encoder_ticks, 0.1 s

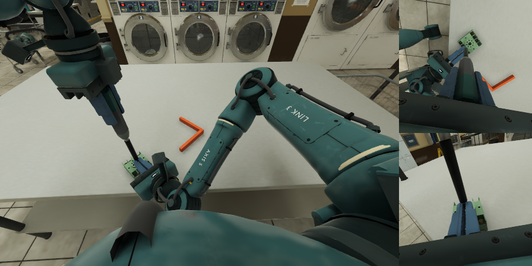R joints 87 6 -129 122 -12 -87 -59, 403 74 59, 84 48 -25, 50 -87 0, 4. L joints 113 29 -90 101 -67 96 143, 411 76 244, 0 -2 -100, 94 -35 0, 28. Torso joints 284. Base. Head -17 46. Camera 106 -24 453, 66 -21 -72, -30 -95 0
3037,2116,580,3440,1915,1059,1372,4,3332,2374,1025,3194,1281,3139,3671,28,284,0,0,2048,1849,2570

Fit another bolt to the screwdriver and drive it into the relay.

3037,2116,579,3442,1912,1056,1372,0,3328,2375,1022,3197,1278,3134,3671,0,284,0,0,2048,1849,2570
